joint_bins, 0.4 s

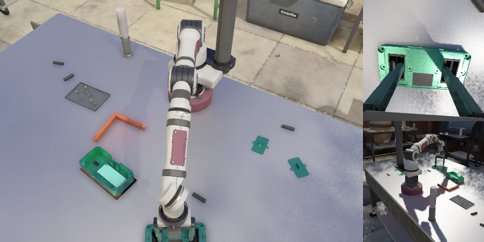R joints -26 71 44 -21 76 -28, 503 243 24, 0 0 -100, -53 85 0, 74. Camera 783 442 936, -54 -34 -77, -52 86 -1

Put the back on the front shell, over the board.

129 112 137 125 136 128 205
